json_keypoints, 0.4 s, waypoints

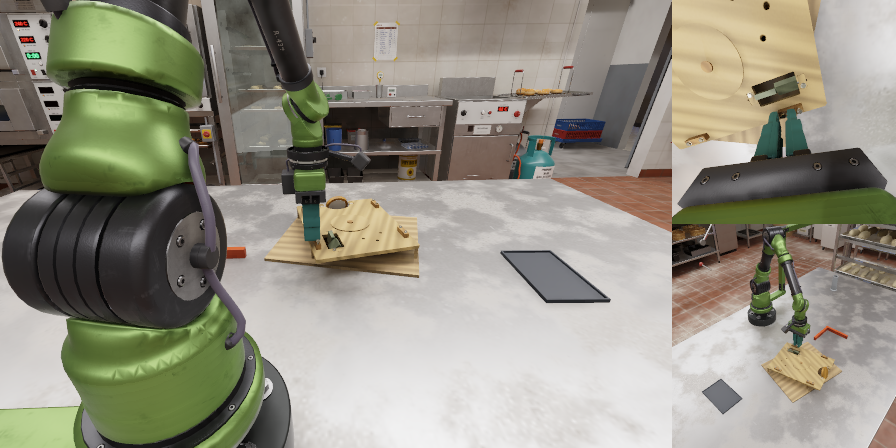R 339 -92 59, -1 0 -100, -100 -7 1, 11. Camera -174 -122 314, 90 -2 -43, -3 -100 -1
{"arm": {"points": [339.3, -92.0, 178.8, 354.2, -90.7, 58.7, 323.0, -92.8, 58.9]}}

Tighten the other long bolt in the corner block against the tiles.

{"arm": {"points": [337.5, -92.0, 179.5, 351.1, -85.6, 59.4, 322.6, -98.6, 59.6]}}
